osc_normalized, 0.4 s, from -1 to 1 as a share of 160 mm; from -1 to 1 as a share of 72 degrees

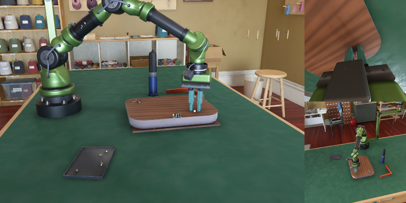R 491 -206 53, 0 0 -100, 91 -41 0, 16. Camera 200 -1078 375, 15 94 -32, 99 -16 -1

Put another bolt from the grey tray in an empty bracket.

[-0.002, -0.002, 0.008, 0.015, -0.010, 0.000, 0.70]
